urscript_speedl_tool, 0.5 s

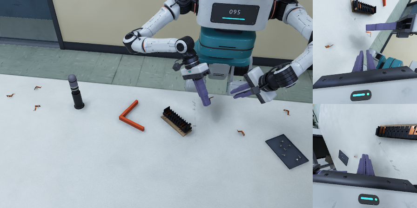R 212 849 867, 38 79 -48, -48 61 63, 0. L 328 804 875, -39 77 51, -56 -64 53, 12. Base. Camera 961, 0 70 71, 100 0 0

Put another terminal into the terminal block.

speedl(in_tool([0.180, 0.117, -0.038, -0.81, 0.00, -0.05]), a=5) # right
rq_move(255) # right
speedl(in_tool([-0.141, -0.105, -0.004, 0.41, 0.20, -1.32]), a=5) # left
rq_move(227) # left
set_base([0.000, 0.000, 0.000])
